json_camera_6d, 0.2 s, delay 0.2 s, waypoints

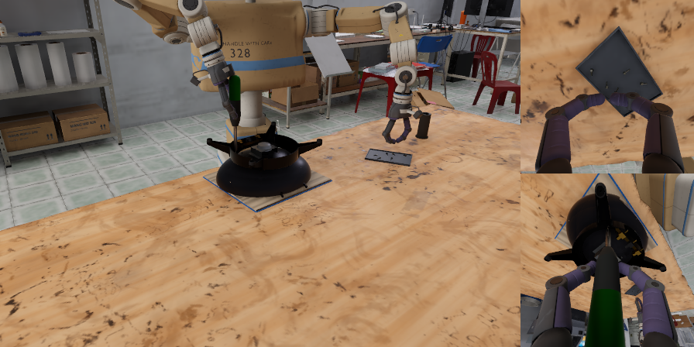R -72 -178 1142, 36 87 34, 14 -41 90, 26, tips 0 -21 146, 0 21 146. L 468 -104 1354, 1 90 43, -88 22 -43, 6, tips 0 12 130, 0 -11 131. Base. Camera 542, 0 -90 -43
{"right": {"position": [-0.072, -0.178, 1.142], "rotation": [-0.924, 0.272, 0.268, 0.140, -0.412, 0.900], "gripper": 0.026, "thumb": [0.000, -0.021, 0.146], "index": [0.000, 0.021, 0.146]}, "left": {"position": [0.468, -0.104, 1.354], "rotation": [0.482, 0.377, -0.791, -0.876, 0.216, -0.431], "gripper": 0.006, "thumb": [0.000, 0.012, 0.130], "index": [0.000, -0.011, 0.131]}, "base": [0.000, 0.000, 0.000]}

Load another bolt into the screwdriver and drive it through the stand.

{"right": {"position": [-0.072, -0.178, 1.143], "rotation": [-0.925, 0.271, 0.268, 0.140, -0.413, 0.900], "gripper": 0.011, "thumb": [0.000, 0.005, 0.134], "index": [0.000, -0.017, 0.125]}, "left": {"position": [0.468, -0.105, 1.354], "rotation": [0.482, 0.378, -0.791, -0.876, 0.216, -0.431], "gripper": 0.005, "thumb": [0.000, 0.011, 0.130], "index": [0.000, -0.011, 0.131]}, "base": [0.000, 0.000, -0.001]}
